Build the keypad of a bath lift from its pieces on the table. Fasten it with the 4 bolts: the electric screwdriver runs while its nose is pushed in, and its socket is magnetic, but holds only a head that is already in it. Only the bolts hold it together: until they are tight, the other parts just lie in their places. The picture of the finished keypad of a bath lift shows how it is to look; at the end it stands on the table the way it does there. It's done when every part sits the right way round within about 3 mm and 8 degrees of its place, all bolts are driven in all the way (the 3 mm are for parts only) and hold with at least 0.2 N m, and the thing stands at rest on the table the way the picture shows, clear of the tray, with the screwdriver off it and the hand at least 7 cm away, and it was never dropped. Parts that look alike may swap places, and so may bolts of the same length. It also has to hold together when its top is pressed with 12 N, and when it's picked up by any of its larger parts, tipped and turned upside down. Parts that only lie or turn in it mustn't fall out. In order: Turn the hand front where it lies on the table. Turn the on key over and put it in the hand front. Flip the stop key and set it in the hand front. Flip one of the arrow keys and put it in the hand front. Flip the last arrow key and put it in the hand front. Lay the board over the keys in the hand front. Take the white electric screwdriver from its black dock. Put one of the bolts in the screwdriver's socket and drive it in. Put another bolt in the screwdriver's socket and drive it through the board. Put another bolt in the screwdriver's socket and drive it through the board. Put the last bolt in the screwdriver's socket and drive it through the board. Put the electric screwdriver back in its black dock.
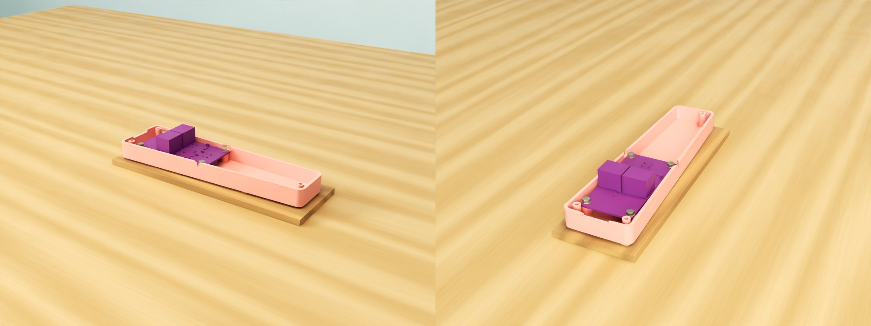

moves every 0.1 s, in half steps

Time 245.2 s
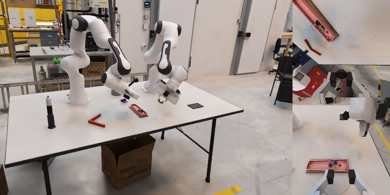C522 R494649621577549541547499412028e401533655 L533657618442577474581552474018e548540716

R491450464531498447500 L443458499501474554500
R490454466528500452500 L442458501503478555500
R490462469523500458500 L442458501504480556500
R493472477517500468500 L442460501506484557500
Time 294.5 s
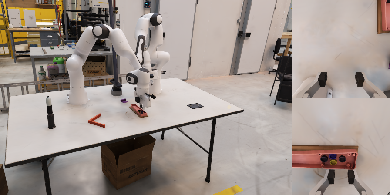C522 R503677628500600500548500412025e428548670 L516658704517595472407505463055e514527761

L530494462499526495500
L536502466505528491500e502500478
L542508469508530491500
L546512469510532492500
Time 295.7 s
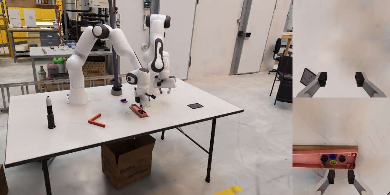C522 R503677628500600500548500412025e428548670 L551663674507595469421524557055e529528738

L570488437492566482500
L568490443494564483500
L569492450497564482500
L566496460499564481500
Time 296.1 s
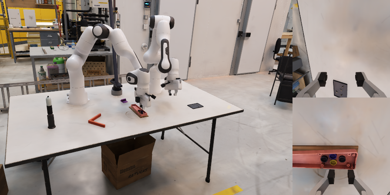C522 R503677628500600500548500412025e428548670 L565662663502593464460533586055e536529735

L568498468499564481500
L567500477499562481500
L566502486502562480500e538508495
L563506495504560481500
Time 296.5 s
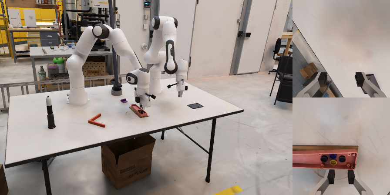C522 R503677628500600500548500412025e428548670 L579663658498594466508534594055e543530733

L562510504507558483500
L563512511509556484500
L562512518509552484500
L557514525510550487500
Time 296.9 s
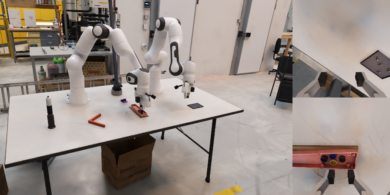C522 R503677628500600500548500412025e428548670 L592665660496596474549525583055e550532732

L555514528512546488500
L552514533512544488500
L547512535513542489500
L544512535512538491500
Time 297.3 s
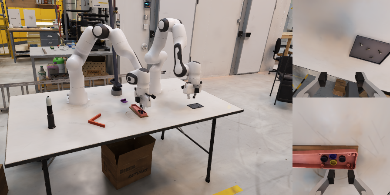C522 R503677628500600500548500412025e428548670 L602668666497598482574514566055e554534732

L540514538513534494500
L539512537513530494500
L535510535510526494500
L528508531509524496500
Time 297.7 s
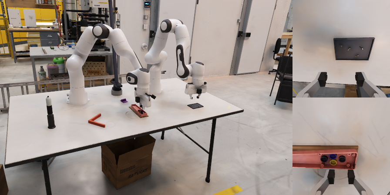C522 R503677628500600500548500412025e428548670 L611670674499600493590504544055e558535732

L523508528509520496500
L519506523508516498500
L515504518505512499500
L512502512504508498500
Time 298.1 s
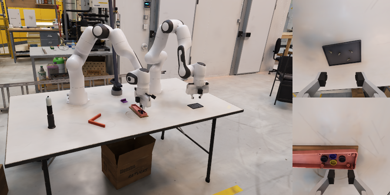C522 R503677628500600500548500412025e428548670 L615672679500600499595501532055e559535732

hold
L502500501
hold
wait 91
R500498500500500500531
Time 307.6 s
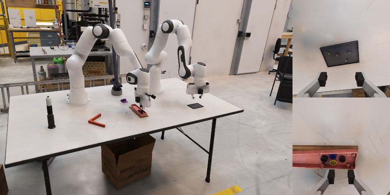C522 R503677628500600500548500412025e428548670 L616672680501600500595500531055e560535732

R497486505500496500500
R493470512498492499500
R477470535497476498500
R457484561498456496500e457464519
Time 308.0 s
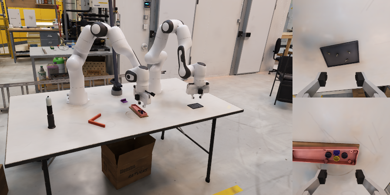C522 R502673630501600499552499414057e423544671 L616672680500600500595500531055e560536732

R443496580498442496500
R438498582496440495500
R439498580496440495500
R441500581495440497500
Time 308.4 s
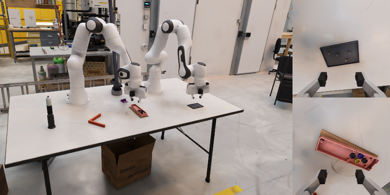C522 R489671648506600497584494447056e413536674 L616672680500600500595500531055e560536732

R442500582495438497500
R440500583495438497500
R440498583493440496500
R441498584492440498500
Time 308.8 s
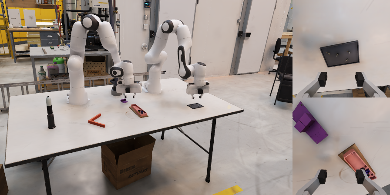C522 R477671665511599496599489490056e404532676 L616672680500600500595500531055e560536732

R442498579492442498500
R443498578492446498500
R451498568495454497500
R459496557495460497500
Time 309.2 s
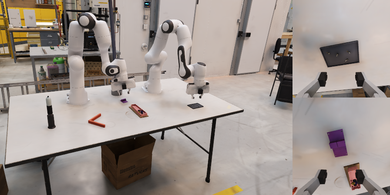C522 R465671681515599495595487530056e397529677 L616672680500600500595500531055e560535732

R468498539496470500500
R478498526497480501500
R487500513500490500500
hold
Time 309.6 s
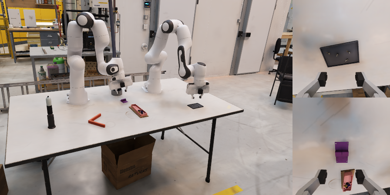C522 R460670687517598495588487546056e395528676 L616672680501600500595500531055e560535732

hold
hold
hold
hold
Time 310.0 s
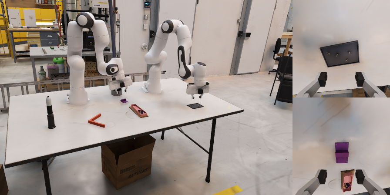C522 R460670687517598496588487546056e395528676 L616672680501600500595500531055e560535732

hold
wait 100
R502512501
R507528500499498502500e541514529
R510544499
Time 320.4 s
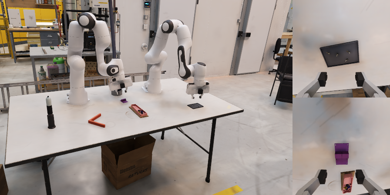C522 R461672687517598496588487545056e399530679 L616672680501600500595500531055e560535732

R513550498
R512548500
R510540499
R506530497
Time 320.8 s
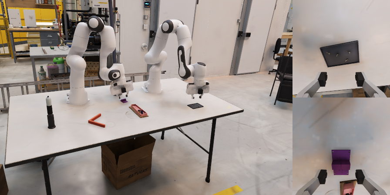C522 R463682687516599495588488546056e411536688 L616672680501600500595500531055e560535732

R504522498
R503516499
R503514499
hold
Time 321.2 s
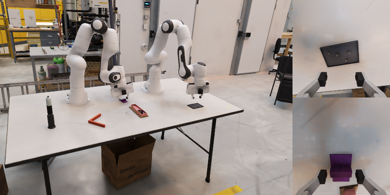C522 R464686687516599495588488546056e416540691 L616672680501600500595500531055e560535732

R501504498
hold
hold
R500498500500500500460
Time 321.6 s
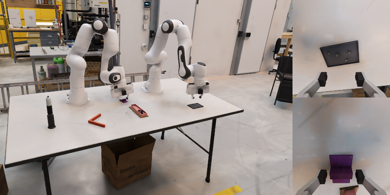C522 R464687687516599495588488546056e417541692 L616672680501600500595500531055e560535732

R500498500500500500460
R500500500500500500460
R500502500500500500460
R500500500500500500460
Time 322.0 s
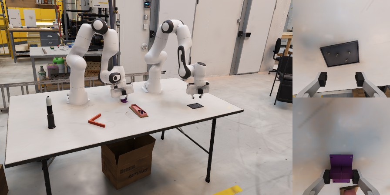C522 R464687687516599495588488546040e416540692 L616672680501600500595500531055e560535732

hold
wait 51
R503484499
R504464498500504500500
R509438489503520499500
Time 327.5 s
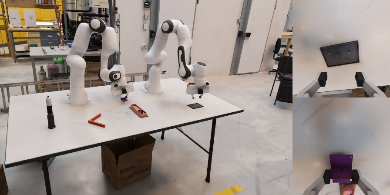C522 R464682686516599495589487544040e413538688 L616672680500600500595500531055e560535732

R514420476507536500500
R521422464509548501500
R522438462509556501500
R521462464508558502500
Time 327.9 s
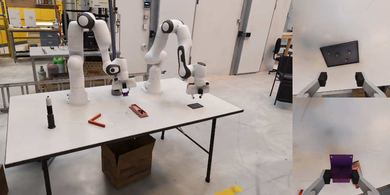C522 R468669680515599496598486514040e396529675 L616672680501600500595500531055e560536732

R527478462506558501500
R524492463506558501500
R522496462507558500500
R522498462507558500500
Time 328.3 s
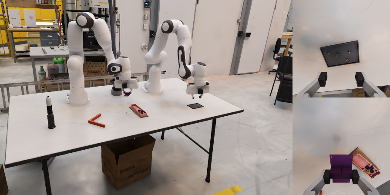C522 R473666671512599496593487466040e396529674 L616672680501600500595500531055e560535732

R522500462507558500500
R525500466507558500500
R525500466507556500500
R526500464506556501500
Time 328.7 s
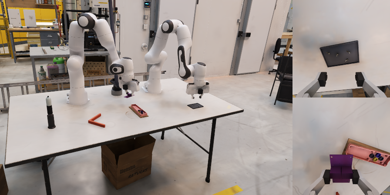C522 R478666664510599496571490430040e399530674 L616672680501600500595500531055e560535732

R527500462506558501500
R526500464506558501500
R525502466504556500500
R526500464504556500500
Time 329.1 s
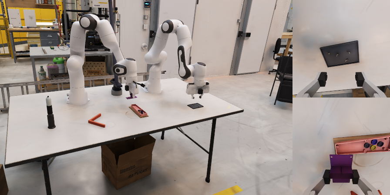C522 R484666657508600497535494406040e403531673 L616672680501600500595500531055e560535732

R524500463504558500500e522510506
R524500463504558500500
R523500465503556502500
R524498463502556501500
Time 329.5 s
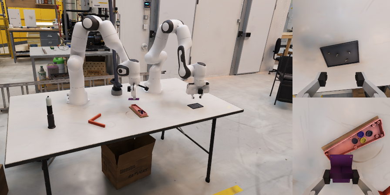C522 R489666649505600498493498400040e408534674 L616672680501600500595500531055e560535732

R526498464502558501500
R526500464503558502500
R525502466503556502500
R526506464503556499500
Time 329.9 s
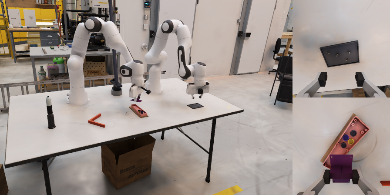C522 R494666642503600498452499412040e413536674 L616672680501600500595500531055e560535732

R527512462503556499500
R524522463503554502500
R523528465503550502500
R520532470502544501500
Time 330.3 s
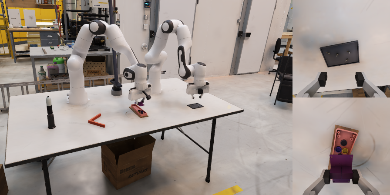C522 R499671635501600499422500437040e421541673 L616672680501600500595500531055e560535732

R518534473500536500500
R514532480500526500500
R511528486500518500500e527524505
R507516492500510500500
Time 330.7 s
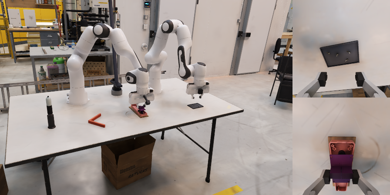C522 R502677631500600500412500452040e428547673 L616672680501600500595500531055e560535732

hold
hold
hold
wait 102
R500502500501500498500
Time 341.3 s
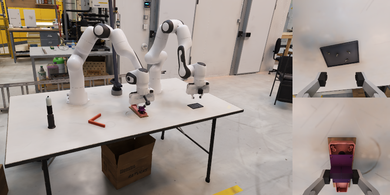C522 R502678631500600500412500453040e428548674 L616672680501600500595500531055e560535732

R501510498504500493500
R501516498504500489500
R498518499505500487500
R498514499504500489500
